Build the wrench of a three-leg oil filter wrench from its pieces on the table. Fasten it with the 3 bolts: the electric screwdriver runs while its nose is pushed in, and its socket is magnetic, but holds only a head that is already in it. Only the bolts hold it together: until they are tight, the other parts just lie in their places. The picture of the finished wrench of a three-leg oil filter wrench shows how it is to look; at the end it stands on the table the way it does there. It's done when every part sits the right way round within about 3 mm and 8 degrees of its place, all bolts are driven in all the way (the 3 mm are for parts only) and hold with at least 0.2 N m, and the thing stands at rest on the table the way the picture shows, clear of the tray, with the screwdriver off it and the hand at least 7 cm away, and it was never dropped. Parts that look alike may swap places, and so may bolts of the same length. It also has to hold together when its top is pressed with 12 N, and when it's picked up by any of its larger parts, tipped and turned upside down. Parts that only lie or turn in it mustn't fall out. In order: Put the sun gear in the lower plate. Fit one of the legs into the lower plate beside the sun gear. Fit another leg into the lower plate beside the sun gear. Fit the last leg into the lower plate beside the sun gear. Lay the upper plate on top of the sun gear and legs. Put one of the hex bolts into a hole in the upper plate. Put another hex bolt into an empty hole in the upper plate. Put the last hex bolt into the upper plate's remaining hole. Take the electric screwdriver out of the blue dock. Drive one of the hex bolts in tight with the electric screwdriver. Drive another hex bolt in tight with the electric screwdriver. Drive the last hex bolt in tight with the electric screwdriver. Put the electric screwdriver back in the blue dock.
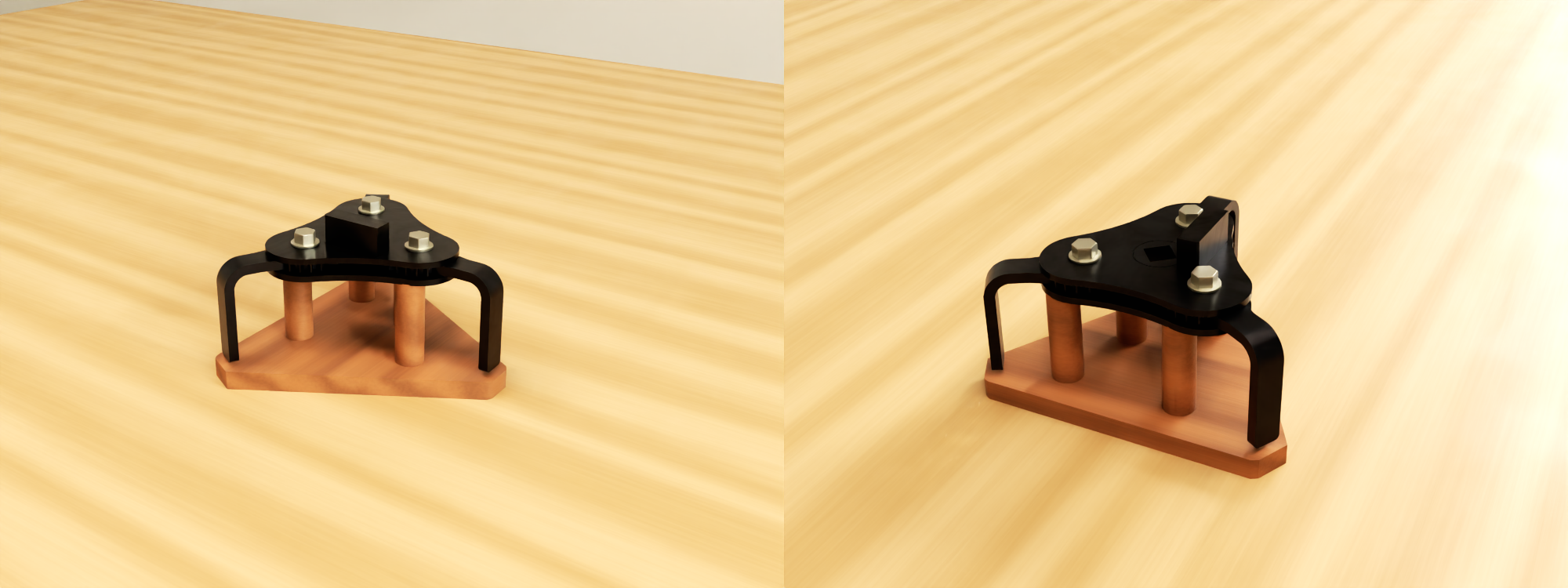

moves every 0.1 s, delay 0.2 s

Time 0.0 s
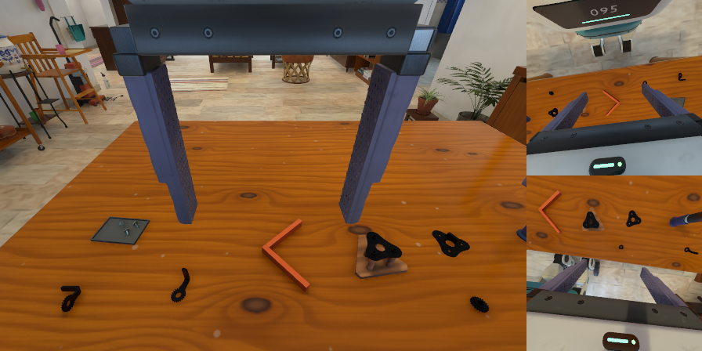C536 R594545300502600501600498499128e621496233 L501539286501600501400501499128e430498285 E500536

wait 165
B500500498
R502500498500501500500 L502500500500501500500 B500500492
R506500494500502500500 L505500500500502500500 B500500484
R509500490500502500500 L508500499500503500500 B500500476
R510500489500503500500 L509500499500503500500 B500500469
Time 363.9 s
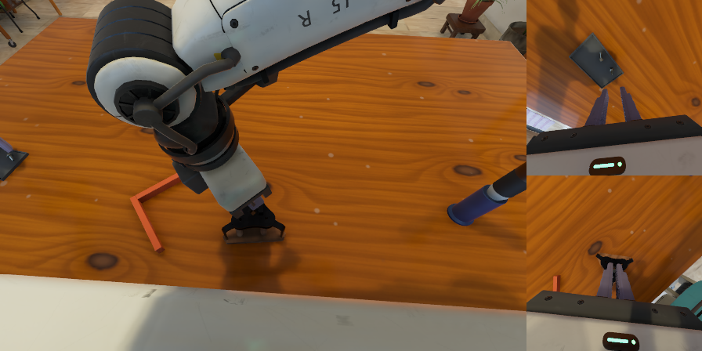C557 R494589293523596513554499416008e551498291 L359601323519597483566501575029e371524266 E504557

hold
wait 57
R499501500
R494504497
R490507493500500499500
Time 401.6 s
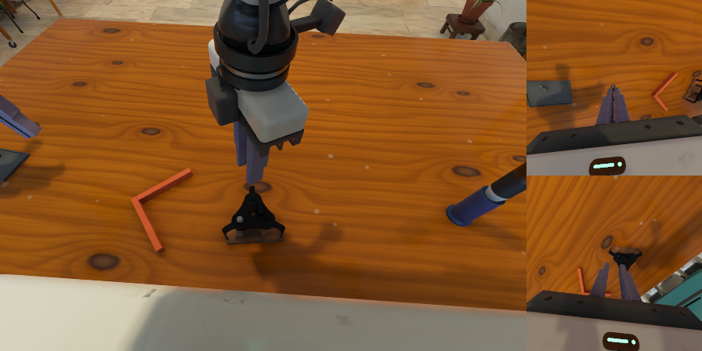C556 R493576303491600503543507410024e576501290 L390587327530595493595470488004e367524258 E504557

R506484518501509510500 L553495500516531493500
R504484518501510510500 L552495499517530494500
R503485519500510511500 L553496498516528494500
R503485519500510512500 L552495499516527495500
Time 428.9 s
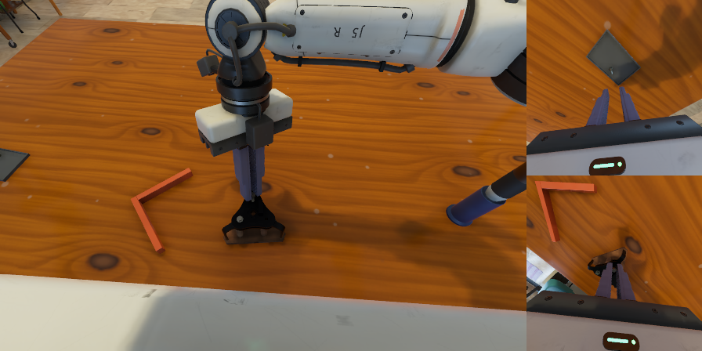C556 R493597299502597477584511553010e566528299 L333600342493596527425512435026e365530253 E504557

hold
R500503502
R500503502
R500501502503500500500
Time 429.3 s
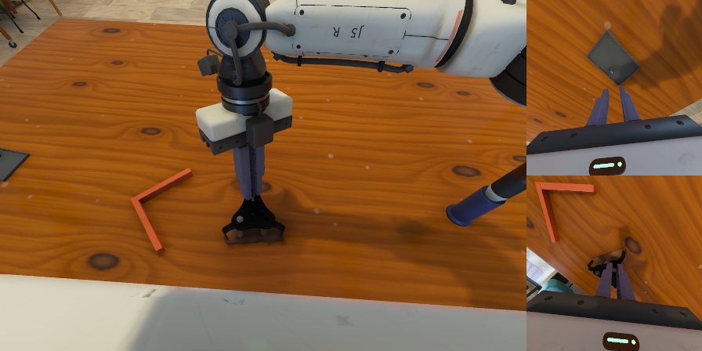C556 R493597300502597477584511553010e566528299 L333600342493596527425512435026e365530253 E504557

R500501501506500500500
R499501501509500501500
R499501500510500501500
R500500500508500501500
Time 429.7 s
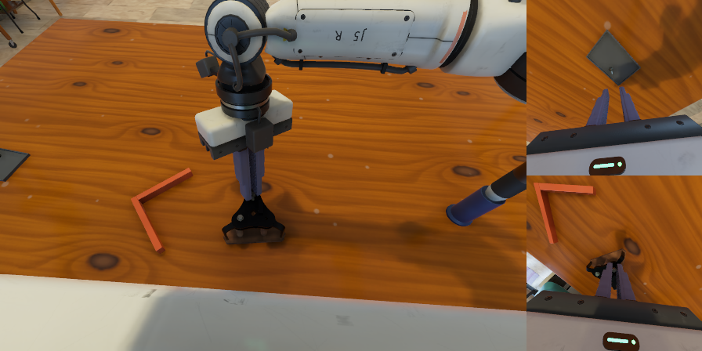C556 R493598300501599485584507554010e567527299 L333600342493596527425512435026e365530253 E504557

R500500499504500500500
R500501499
R500502499499500500500
hold
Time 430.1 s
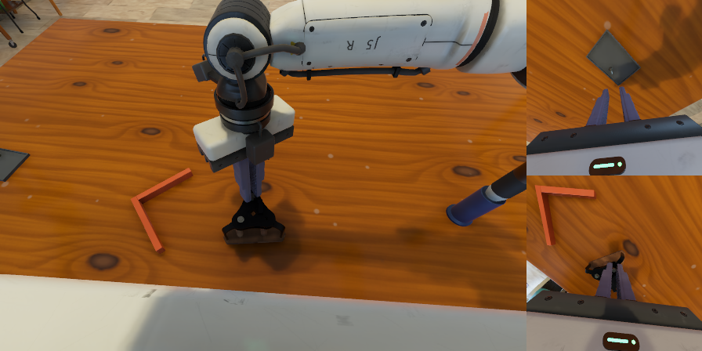C557 R493598300501600492584503554010e568525298 L333600342493596527425512435026e365530253 E504557

R500501500
hold
hold
hold
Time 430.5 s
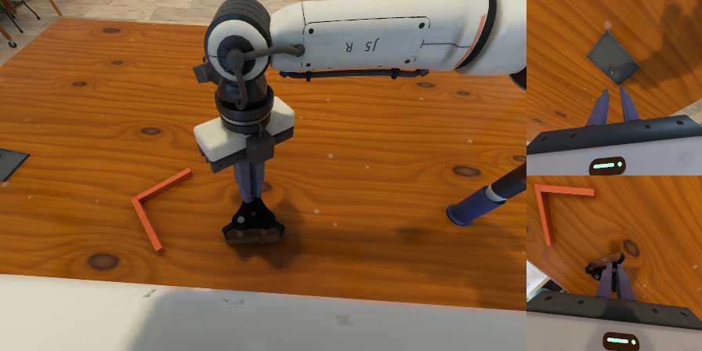C557 R493598300500600492584504554010e568526298 L333600342493596527425512435026e365530253 E504557

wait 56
R500501500499500500500
R501502500498500500500
R501503500
hold
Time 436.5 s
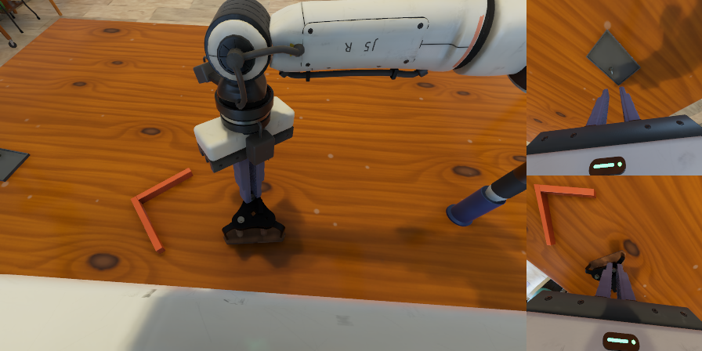C556 R493598300500599490584505554010e568526298 L333600342493596527425512435026e365530253 E504557

R501504500
R501504501
hold
R501505502501500499500
R501504502505500500500e500494499
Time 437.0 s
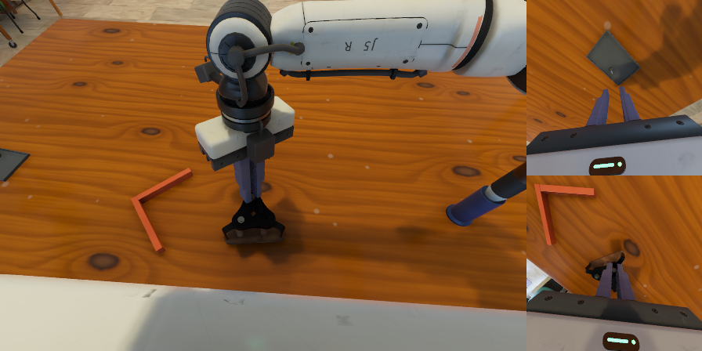C556 R493598300500599489584506554010e568526299 L333600342493596527425512435026e365530253 E504557

R500503501508500500500 Le501496501
R500503500509500500500 L500500501
R500503499509500500500
hold
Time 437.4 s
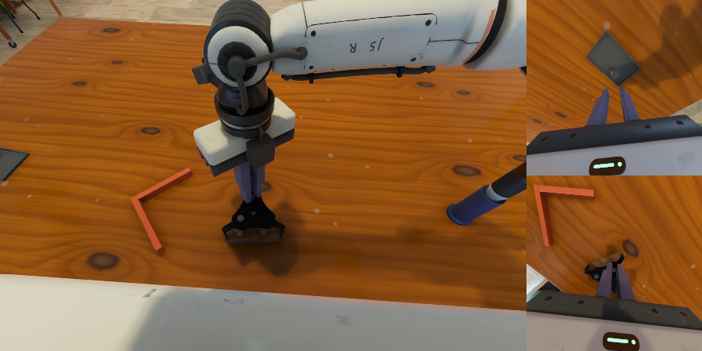C556 R493599300501600499584500554010e568523298 L333600342493596527425512435026e365530253 E504557

R500503500501500500514
R500503500500500501508
hold
R500501500500500500500
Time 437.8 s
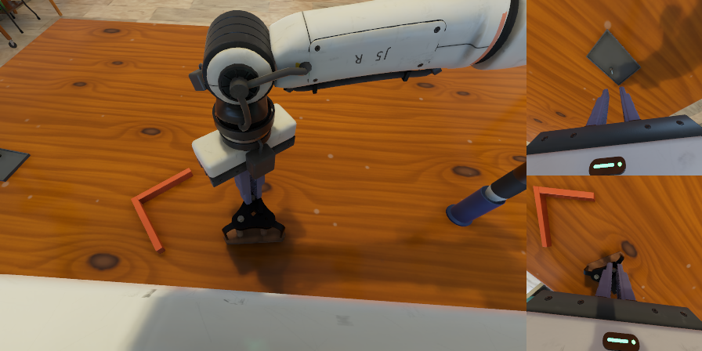C556 R493599299500600504584498554023e568522298 L333600342493596527425512435026e365530253 E504557

hold
hold
hold
hold
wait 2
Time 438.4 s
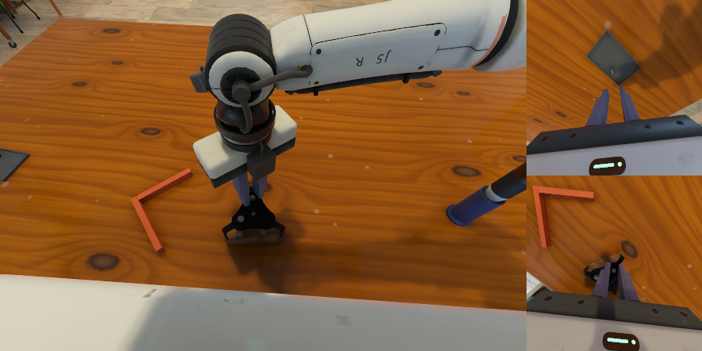C557 R493599299500600504584498554018e568522298 L333600342493596527425512435026e365530253 E504557

R500499500
R500494501
R500486501500500500506
R500478500
R500475498
R500478499
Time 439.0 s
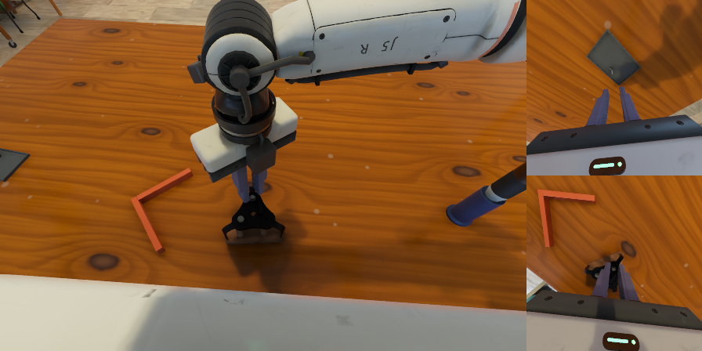C557 R493593299500600504584498554018e569519297 L333600342493596527425512435026e365530253 E504557

R501485500
R501493500
R500498500
hold
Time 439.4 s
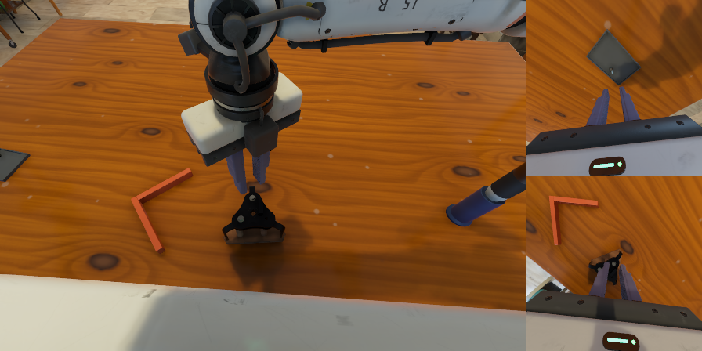C557 R493586299500600504584498554024e569516297 L333600342493596527425512435026e365530253 E504557

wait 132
L500500500500500500486
hold
hold
hold
hold
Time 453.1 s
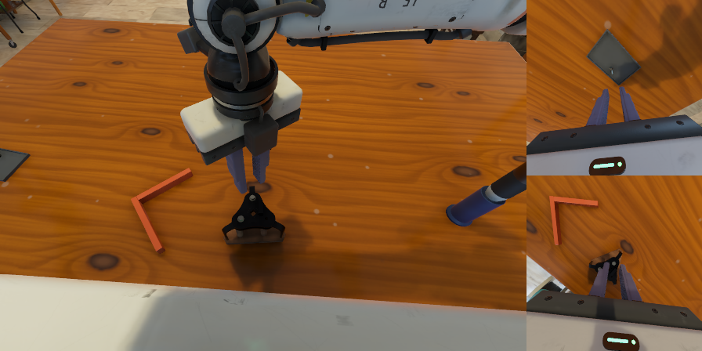C557 R493586299500600504584498554024e569516297 L333600342493596527425512435024e365530253 E504557

hold
L501502499499500499500
L505508496497500498500
L509513493496500496500
L511517491495499495500
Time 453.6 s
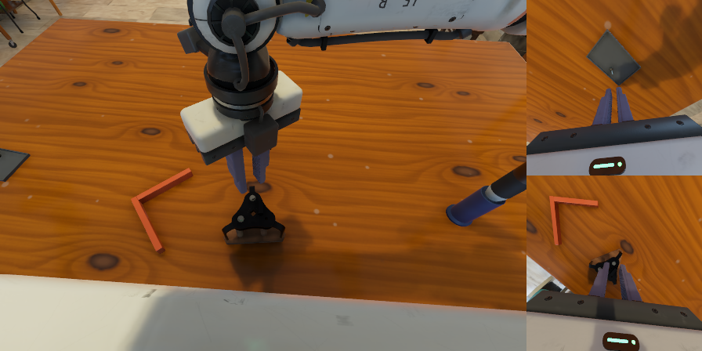C556 R493586299500600504584498554024e569516297 L333601342494596526425512435012e365530254 E504557

L511518491494499495500
L507516495
L502512499
L500509501
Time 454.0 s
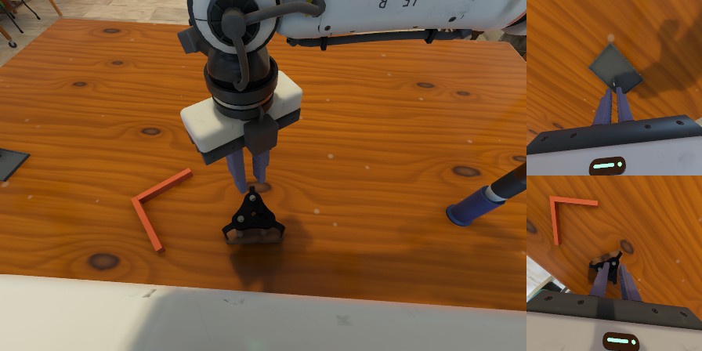C557 R493586299500600504584498554024e569516297 L338609338500598518426512434012e366531256 E504557

L500506501
hold
hold
L500501500499500500488
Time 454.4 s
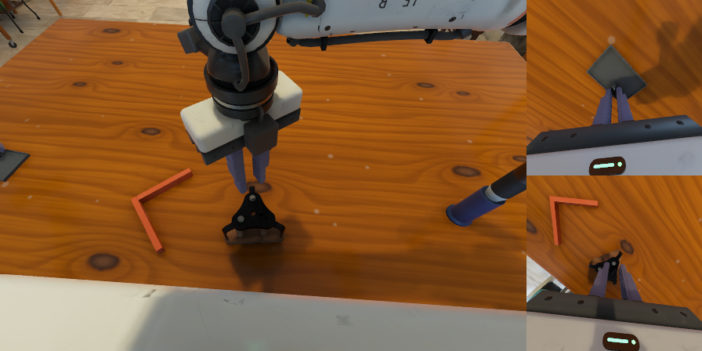C557 R493586299500600504584498554024e569516297 L338612339500598518426512434012e366532257 E504557

hold
L500501500500500500500
hold
L499501500
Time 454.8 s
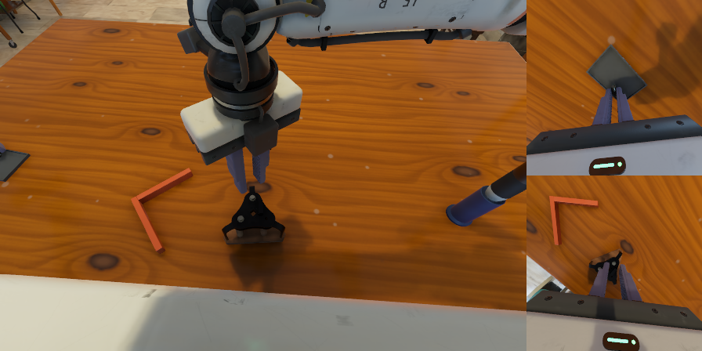C556 R493586299500600504584498554024e569516297 L338612339500598517426512434004e367532258 E504557

hold
hold
L500497500
L500491500
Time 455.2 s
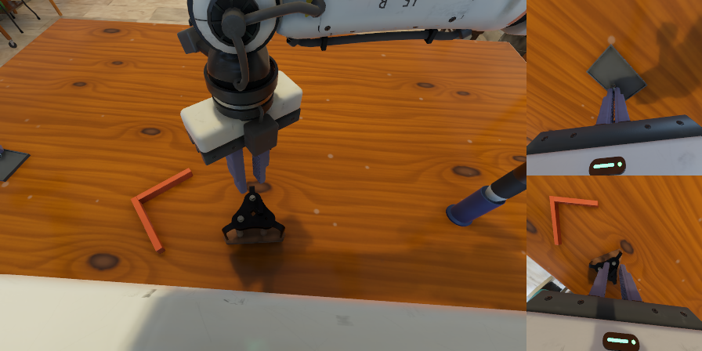C556 R493586299500600504584498554024e569516297 L338612339500598518426512434004e366532258 E504557

L500483500
L500477501
L500479501
L500484500
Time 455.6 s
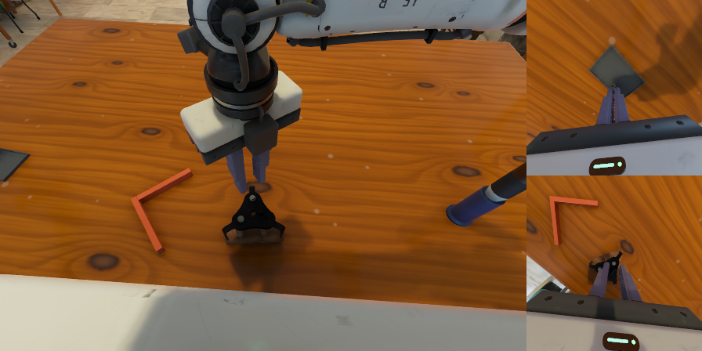C556 R493586299500600504584498554024e569516297 L338605339500598518426512434004e366530256 E504557

L499491500
hold
hold
hold
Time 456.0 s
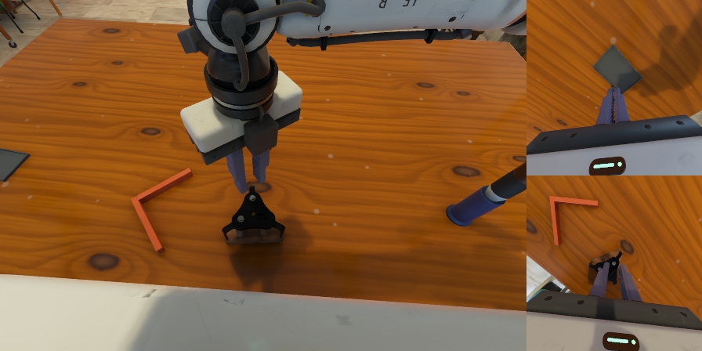C556 R493586299500600504584498554024e569516297 L338601339500598518426512433004e366529256 E504557

hold
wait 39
R500499500500501500500 L502498500
R501496503501504501500 L507490499500499498500
R501492507503509502500 L515482499500499496500
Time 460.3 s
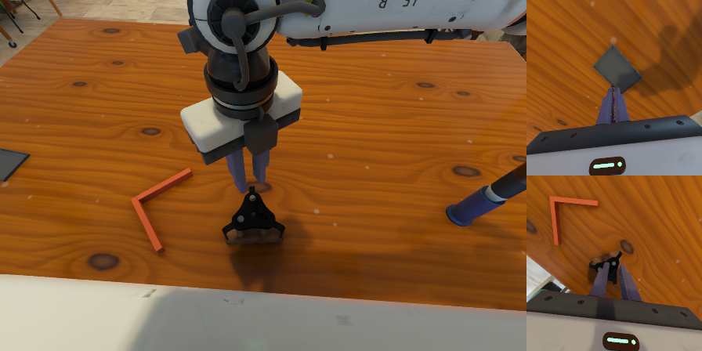C557 R493586299500600504584498554024e569515297 L338601339500598518426512434004e366529256 E504557

R501490508505516503500 L529478499501499493500
R501490508506521504500 L542479499501498490500
R501490508506523506500 L550483499501498489500
R501490508506524507500 L553488498501498488500
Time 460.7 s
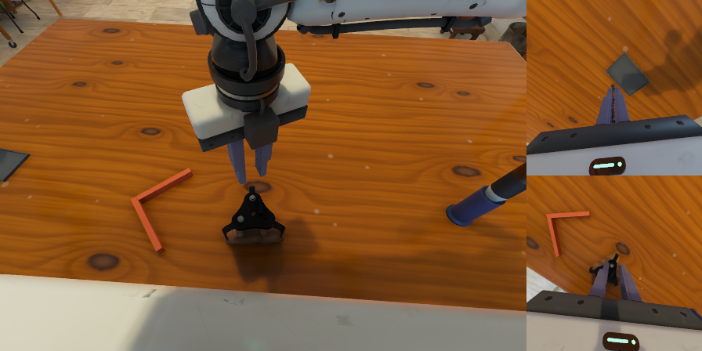C556 R493582303497599511594499533024e572512295 L350592339509598519430520432004e365528252 E504557

R501490507506525508500 L555490497501498487500
R500490507506525509500 L555492495500499487500
R500491507505525509500 L556493497500499488500
R500492506504525510500 L555494499500498488500
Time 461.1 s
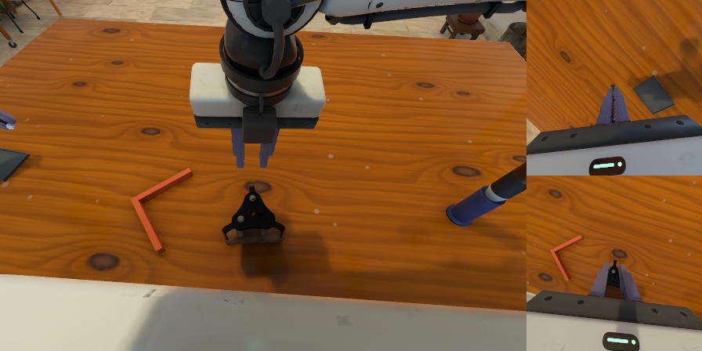C556 R493578306491597522599510496024e576509293 L374587337525594521436533430004e363530248 E504557

R501492506504524511500 L554494498500498488500
R501492506504524511500 L553494497500499489500
R500492506504524512500e507493495 L552495498500499489500
R500493506504523513500 L552496499500499489500e501497502
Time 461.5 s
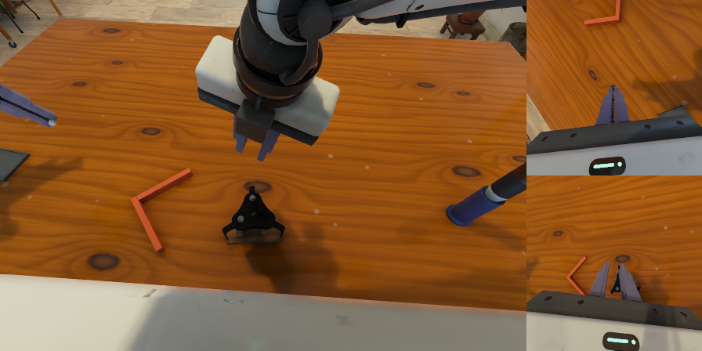C556 R493574309486593533588527461024e580507292 L398584336540589522444543429004e363530246 E504557

R500493506503523514500 L553496497500499489500
R501493506503523515500 L554496496500498490500
R500494505502522515500 L554496496499499491500
R500493505502522516500 L553495497499499491500
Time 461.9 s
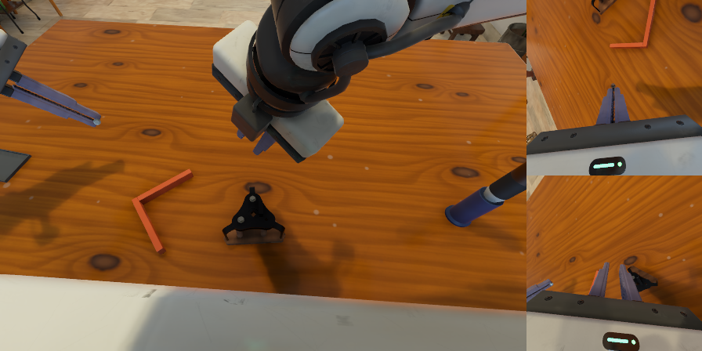C556 R493571312480588544562546436024e583506290 L422584335553582523453551428004e363531247 E504557

R500494506502522517500 L552495498500499491500e504495512
R499494506502521517500 L553495498500499491500
R499495506501520518500 L553495498500500492500
R500495507500520519500 L552496497499500493500e509495520
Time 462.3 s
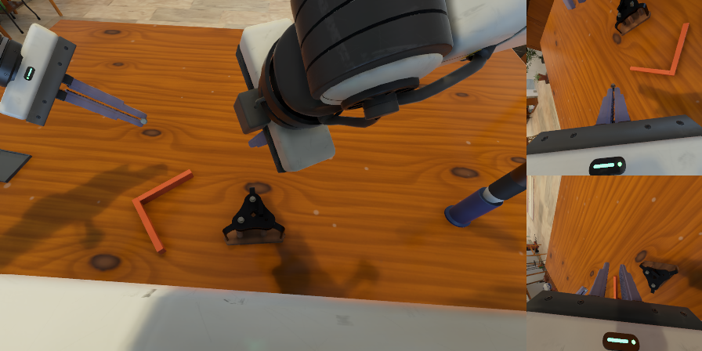C556 R493569315475580554524559423024e585508290 L446582334563574523461556426004e365530253 E504557

R500495508500519519500e505512499 L552494498500499494500
R498496508501518519500 L551492498500499495500
R497499510501515517500 L550493497500500496500
R496505512500512513500 L546495497500500497500
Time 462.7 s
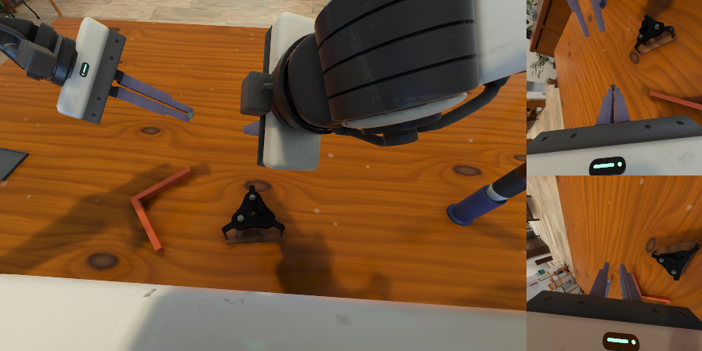C556 R493565319470572563483561422024e588512291 L469578333569569523467558426004e370524264 E504557

R495509514500507507500 L535495498500500498500
R494511513 L523496498
R494510510 L511498499
R496508508
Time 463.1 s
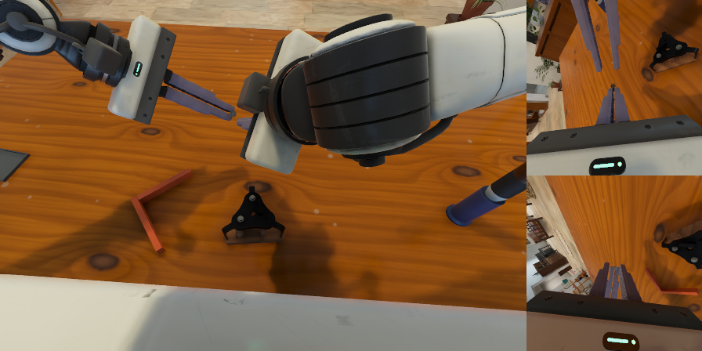C557 R491568324468568566467557425024e586517293 L485576332571567523468559426004e376521273 E504557

R498504505
hold
hold
hold
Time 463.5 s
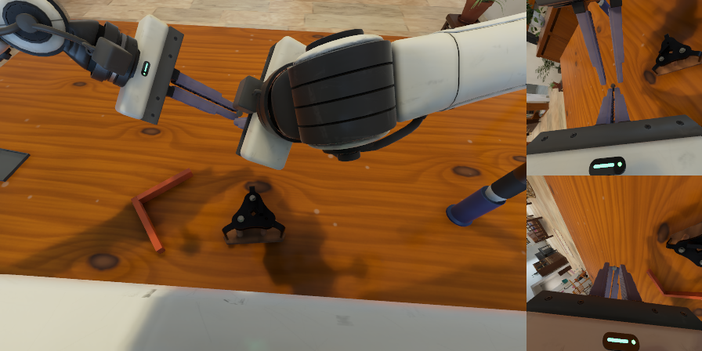C556 R490571327468568566467558425024e586519293 L486576332571567523468559426004e376521274 E504557

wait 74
R500501500500500500496
R498503502
R497505504
R498505505499500500506
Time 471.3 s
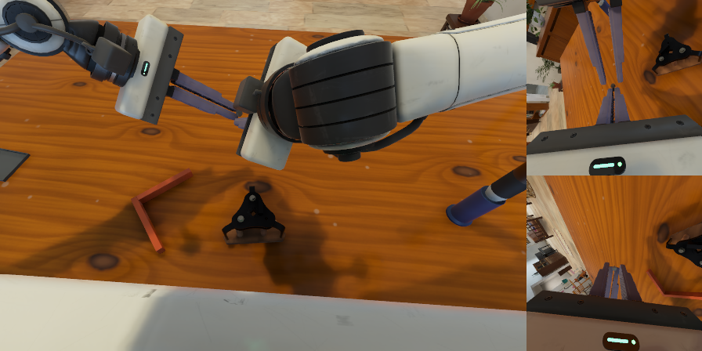C556 R490571327468568566467558425024e585519293 L486576332571567523468559426004e376521274 E504557

R498504504
R499502502
hold
R500500500500500501479
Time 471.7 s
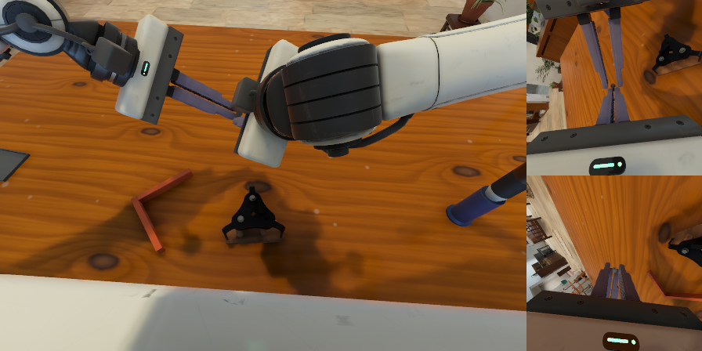C557 R489573328468569565467557425020e585521294 L486576332571567523468559426004e376521274 E504557

hold
hold
hold
hold
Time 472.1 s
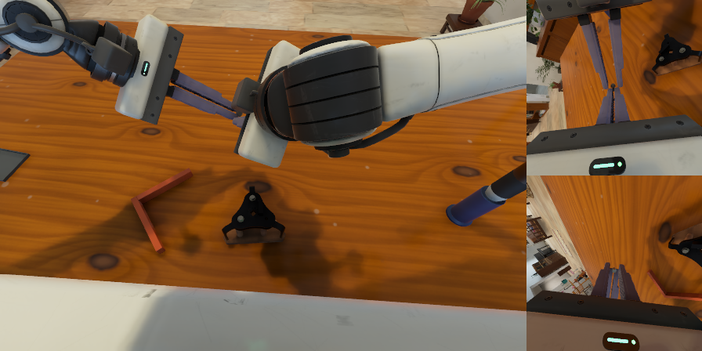C557 R489573328468568566467557425011e585521294 L486576332571567523468559426004e376521274 E504557

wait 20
L500500500500500500514
L500500500500500500508
hold
hold
hold
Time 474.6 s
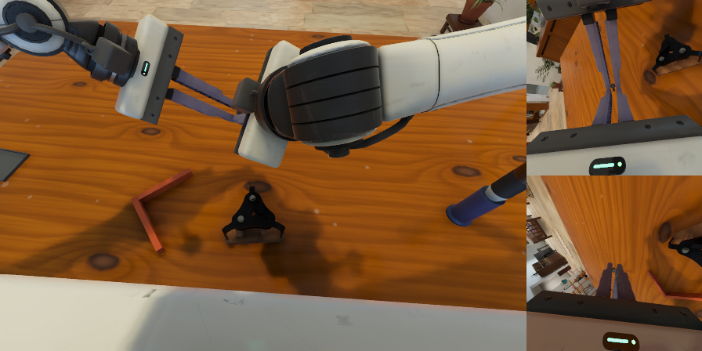C557 R489573328468568566467557425010e585521294 L486576332571567523468559426014e376521274 E504557

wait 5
L499499500
L494494498
L488488496
R503495495 L483484494
